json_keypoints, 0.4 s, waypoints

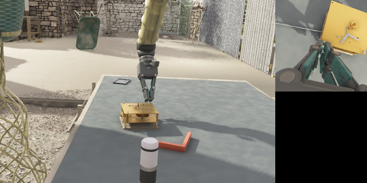R 619 -324 81, -16 -46 -87, -94 34 -1, 6. Camera -41 -1350 428, 49 83 -26, 87 -50 5
{"arm": {"points": [638.2, -268.8, 185.8, 631.2, -328.8, 81.3, 606.7, -319.8, 81.0]}}

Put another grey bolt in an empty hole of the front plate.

{"arm": {"points": [633.9, -276.1, 184.5, 625.3, -332.6, 78.5, 606.5, -325.7, 78.2]}}
